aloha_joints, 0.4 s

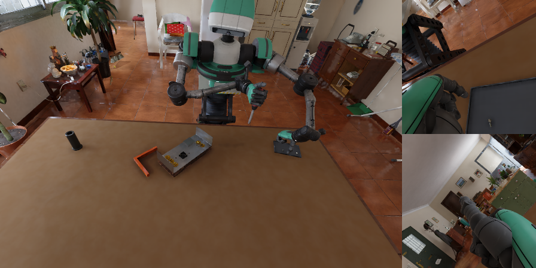R joints 68 13 -79 117 150 78 -18, 478 165 1130, 55 83 9, 82 -56 13, 0, tips 65 95 80, 21 36 68, 5 32 57, -11 29 52, -27 35 66. L joints 78 51 -84 69 102 -109 -144, 451 342 807, -2 2 -100, 96 26 -1, 55, tips 16 0 124, 15 -97 126, 6 -44 75, -10 -40 66, -22 -39 59. Torso joints 230. Base. Camera 1157 -175 1515, -74 5 -68, 1 100 7
[1.364, 0.882, -1.464, 1.211, 1.773, -1.896, -2.514, 0.57, 0.016, 0.000, 0.124, 0.015, -0.097, 0.126, 0.006, -0.044, 0.075, -0.010, -0.040, 0.066, -0.022, -0.039, 0.059, 1.192, 0.221, -1.381, 2.046, 2.610, 1.353, -0.308, 0.00, 0.065, 0.095, 0.080, 0.021, 0.036, 0.068, 0.005, 0.032, 0.057, -0.011, 0.029, 0.052, -0.027, 0.035, 0.066, 0.230, 0.000, 0.000, 0.000]

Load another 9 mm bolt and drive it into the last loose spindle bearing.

[1.348, 0.868, -1.431, 1.139, 1.825, -1.871, -2.286, 0.28, 0.017, -0.020, 0.106, 0.016, -0.077, 0.108, 0.006, -0.044, 0.074, -0.010, -0.040, 0.067, -0.021, -0.039, 0.059, 1.193, 0.221, -1.379, 2.048, 2.616, 1.355, -0.313, 0.00, 0.064, 0.095, 0.080, 0.022, 0.037, 0.064, 0.005, 0.035, 0.057, -0.012, 0.031, 0.050, -0.027, 0.036, 0.063, 0.231, 0.000, 0.000, 0.000]
